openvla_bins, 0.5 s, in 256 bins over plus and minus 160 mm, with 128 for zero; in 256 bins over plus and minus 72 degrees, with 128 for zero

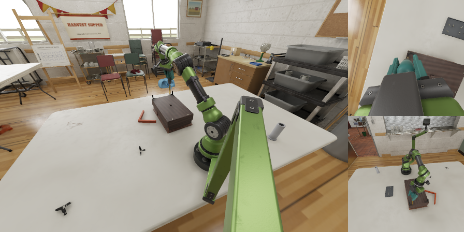R -29 -299 904, 25 56 79, 77 38 -51, 39. Camera 561, 0 -80 -60

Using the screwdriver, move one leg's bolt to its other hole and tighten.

125 130 127 128 128 128 77
